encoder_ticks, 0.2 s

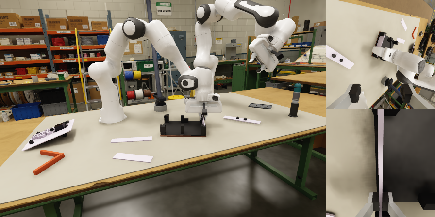R joints 52 35 1 114 -1 31 80, 424 121 812, 0 0 -100, -45 -89 0, 3. L joints -31 -9 11 132 44 79 -37, 508 380 1089, 0 -70 -71, 0 -71 70, 60. Camera 1278 -384 1172, -91 29 -29, 32 95 -5
2638,2444,2059,3350,2038,2399,2962,3,1701,1949,2177,3552,2552,2950,1622,60

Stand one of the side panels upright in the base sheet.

2638,2448,2059,3349,2037,2394,2962,0,1701,1949,2176,3553,2553,2949,1619,60
